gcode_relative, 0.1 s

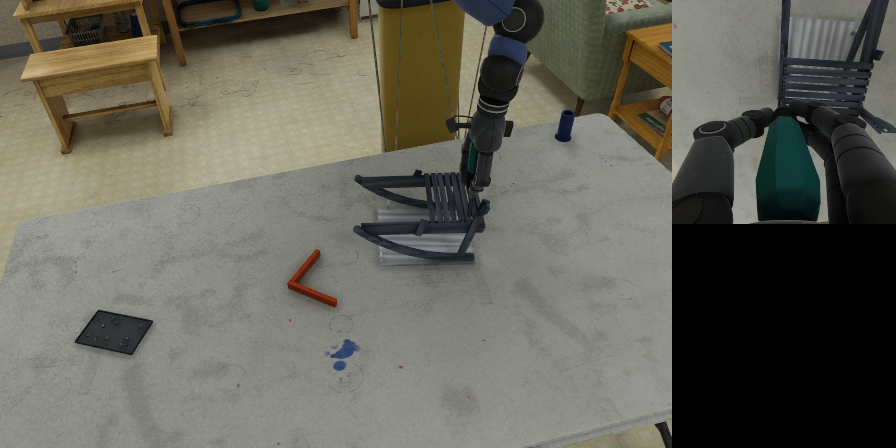R 933 -257 243, -4 -11 -99, -96 26 1, 18, tips 0 -24 176, 15 15 177, -15 18 177. Base. Camera 1867 -726 1038, -74 12 -66, 22 97 -7

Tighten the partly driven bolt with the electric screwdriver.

G91 G1 X-0.2 Y0.1 Z-2.1 A0.0 B0.0 C0.0 S2.8
